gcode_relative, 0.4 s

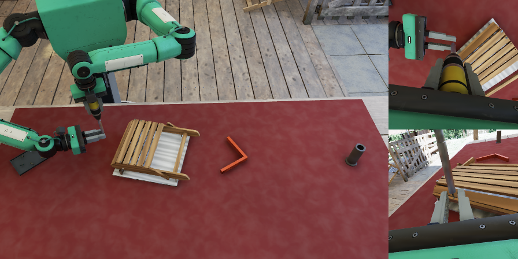R 507 -88 116, 3 99 -10, 100 -3 -1, 16. L 508 -82 259, -1 0 -100, 3 100 0, 34. Base. Camera 1401 -94 1136, -58 27 -77, 41 91 1

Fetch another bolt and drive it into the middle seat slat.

T2 G91 G1 X0.4 Y0.8 Z13.2 A0.0 B0.0 C0.0 S0.3
